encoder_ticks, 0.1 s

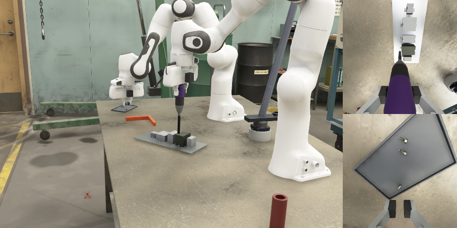R joints -41 29 14 129 -12 24 -123, 544 -583 807, 1 3 -100, -96 -27 -1, 12. L joints 42 -9 0 143 0 47 -7, 401 59 1010, 1 0 -100, -75 -66 -1, 37. Camera 793 1524 1346, -23 -93 -27, -97 23 1
1583,2374,2209,3517,1906,2319,652,12,2521,1940,2047,3670,2044,2580,1971,37

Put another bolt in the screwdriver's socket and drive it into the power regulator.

1582,2383,2207,3514,1904,2310,649,12,2522,1939,2047,3670,2044,2583,1971,0
